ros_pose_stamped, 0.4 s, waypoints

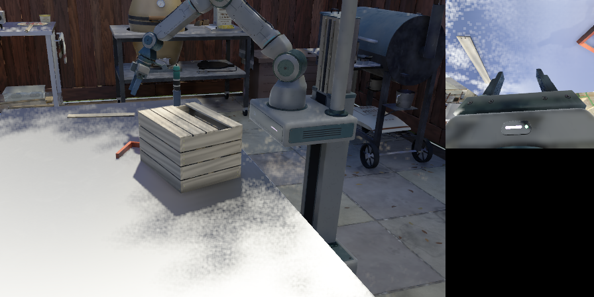R 629 -339 171, 42 -1 -91, 3 100 0, 70. Base. Camera 855 1555 662, -30 -88 -37, -95 31 2
pose: {position: {x: 0.6290, y: -0.3392, z: 0.1713}, orientation: {x: 0.015, y: 0.976, z: -0.002, w: 0.216}}
gripper: {position: 0.0700}
base: {forward: 0.0000, left: 0.0000, turn_left: 0.000}

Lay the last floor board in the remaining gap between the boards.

pose: {position: {x: 0.6507, y: -0.4728, z: 0.1201}, orientation: {x: 0.056, y: 0.958, z: -0.014, w: 0.281}}
